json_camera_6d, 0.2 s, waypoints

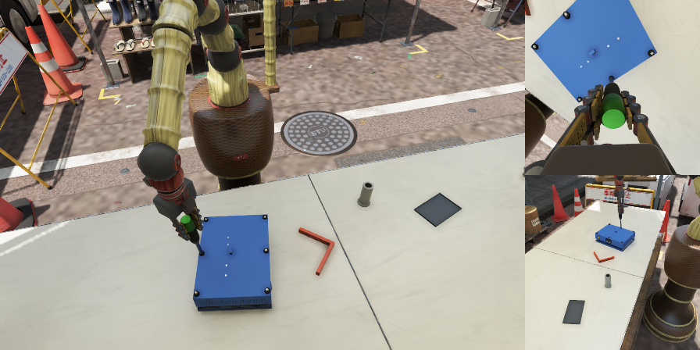R -200 148 881, 5 63 77, -51 68 -53, 30. Base. Camera 961, -4 -71 -70
{"arm": {"position": [-0.200, 0.148, 0.881], "rotation": [0.860, 0.364, -0.358, -0.508, 0.682, -0.526], "gripper": 0.030}, "base": [0.000, 0.000, 0.000]}

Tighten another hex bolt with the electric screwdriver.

{"arm": {"position": [-0.196, 0.138, 0.901], "rotation": [0.858, 0.331, -0.393, -0.513, 0.608, -0.606], "gripper": 0.000}, "base": [0.000, -0.001, 0.000]}
